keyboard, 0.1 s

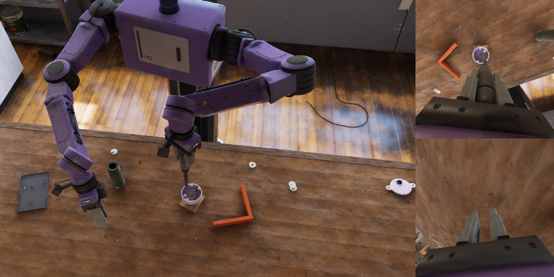R -325 1066 533, 20 92 -34, -21 38 90, 25. L -70 924 655, 0 100 0, -74 0 67, 31. Base. Camera 1923, 0 79 62, 100 0 0

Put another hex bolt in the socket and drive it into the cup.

R> a14 f1 w5 i2 e6 l1 x7 L> x30
